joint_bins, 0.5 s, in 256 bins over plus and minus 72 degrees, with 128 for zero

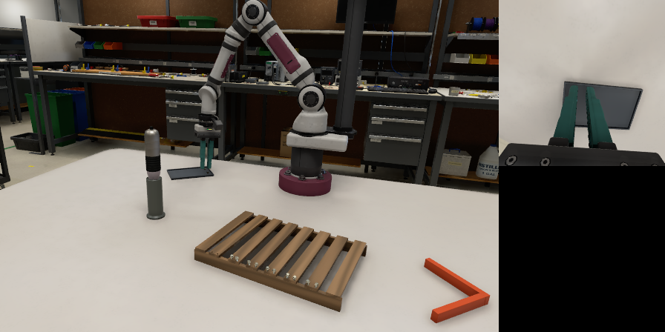R joints 87 32 123 3 26 38, 31 -337 43, 6 -3 -100, 64 -77 7, 12. Camera 1126 136 428, -91 -27 -31, -29 96 3

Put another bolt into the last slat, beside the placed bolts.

131 135 124 118 129 134 39
